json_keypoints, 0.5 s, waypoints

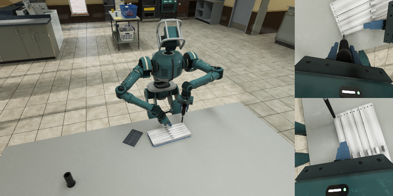R 452 -121 50, 0 59 -81, 100 0 0, 0. L 436 -12 162, 0 0 -100, -50 -86 0, 35. Base. Camera 1366 -572 999, -79 23 -57, 28 96 0
{"right": {"points": [452.0, -191.8, 147.7, 442.3, -121.5, 50.4, 462.3, -121.5, 50.5]}, "left": {"points": [436.2, -12.1, 281.9, 422.5, -35.6, 161.9, 449.9, 11.7, 162.0]}, "base": [0.0, 0.0, 0.000]}

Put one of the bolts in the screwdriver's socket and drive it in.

{"right": {"points": [452.2, -192.0, 147.8, 442.4, -121.7, 50.6, 462.4, -121.7, 50.6]}, "left": {"points": [436.6, -10.8, 282.2, 431.3, -19.0, 162.2, 441.4, -1.7, 162.2]}, "base": [-0.1, -0.2, 0.000]}
